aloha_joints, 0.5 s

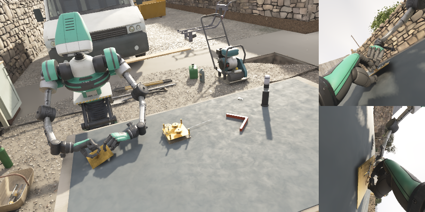R joints 60 14 -42 46 110 -72 -149, 632 3 789, 52 65 -56, -69 70 18, 0, tips 18 39 107, 19 55 107, 7 45 63, -10 43 56, -22 42 51. L joints 49 26 -43 56 138 -58 -102, 611 55 791, 23 -74 -64, -19 61 -77, 16, tips 15 -31 124, 24 -62 126, 6 -62 125, -10 -40 66, -21 -39 60. Torso joints 202. Base. Camera 1679 181 1563, -87 16 -47, 26 96 -14
[0.862, 0.450, -0.746, 0.973, 2.403, -1.007, -1.779, 0.16, 0.015, -0.031, 0.124, 0.024, -0.062, 0.126, 0.006, -0.062, 0.125, -0.010, -0.040, 0.066, -0.021, -0.039, 0.060, 1.047, 0.237, -0.724, 0.796, 1.914, -1.250, -2.604, 0.00, 0.018, 0.039, 0.107, 0.019, 0.055, 0.107, 0.007, 0.045, 0.063, -0.010, 0.043, 0.056, -0.022, 0.042, 0.051, 0.202, 0.000, 0.000, 0.000]

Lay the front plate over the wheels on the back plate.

[0.862, 0.449, -0.747, 0.975, 2.402, -1.004, -1.778, 0.00, 0.016, -0.046, 0.120, 0.023, -0.054, 0.124, 0.006, -0.054, 0.122, -0.010, -0.040, 0.064, -0.021, -0.039, 0.058, 1.044, 0.239, -0.724, 0.801, 1.914, -1.249, -2.603, 0.00, 0.021, 0.062, 0.088, 0.024, 0.034, 0.090, 0.007, 0.045, 0.063, -0.010, 0.042, 0.056, -0.021, 0.042, 0.051, 0.202, 0.000, 0.000, 0.000]
